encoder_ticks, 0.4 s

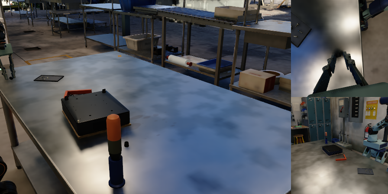R joints -69 54 -19 76 8 61 132, 361 454 26, 4 -21 -98, -98 -18 0, 30. Torso joints 283. Base. Camera 83 -1298 532, 55 74 -38, 80 -59 -1
1259,2663,1834,2909,2137,2741,3553,30,283,0,0,2048

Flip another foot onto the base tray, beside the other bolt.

1433,2505,1969,3155,2289,2480,3328,30,283,0,0,2048
